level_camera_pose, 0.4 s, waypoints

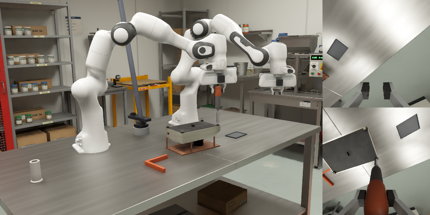R 285 237 1627, 1 100 0, 97 -1 23, 34. L 658 286 1815, 0 100 0, 100 0 -7, 24. Camera 1297, -1 19 98, 100 3 0
R571559657501600500597499523034 L665572704500600500600500493024

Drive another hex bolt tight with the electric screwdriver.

R566550665500600500598500520000
